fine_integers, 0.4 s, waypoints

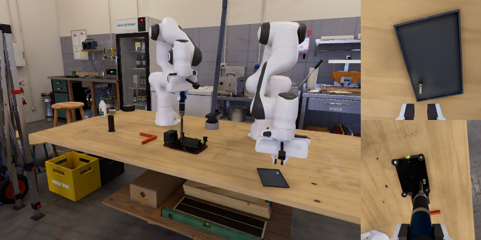R 457 -7 1045, 1 1 -100, 97 -26 0, 29. L 531 491 820, 0 -1 -100, 12 -99 1, 17. Camera 1516 540 1229, -86 -45 -25, -47 88 0
45700,-678,104520,-24892,-19047,-204,2942,53106,49093,81989,31235,1959,-88,1671

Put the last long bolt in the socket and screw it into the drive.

45712,-673,104600,-24888,-19056,-177,0,53107,49191,80284,31332,1527,-22,1671
